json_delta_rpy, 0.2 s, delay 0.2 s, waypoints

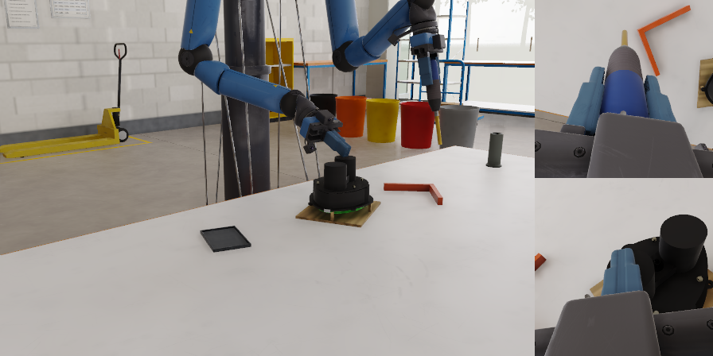R 460 -139 142, 91 -9 -41, -10 -100 0, 0. L 478 181 290, 23 -1 -97, 14 -99 5, 39. Base. Camera 1280 -1047 389, -75 61 -25, 63 77 -1

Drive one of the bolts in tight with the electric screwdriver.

{"right": {"position": {"x": -0.2, "y": 0.0, "z": -6.2}, "rotation": {"roll": 0.1, "pitch": 0.3, "yaw": 0.0}}, "left": {"position": {"x": 12.3, "y": -96.2, "z": -0.5}, "rotation": {"roll": 0.1, "pitch": 1.8, "yaw": -14.0}, "grip": 0.00}, "base": {"forward": 0.0, "left": -0.4, "turn_left": 0.0}}
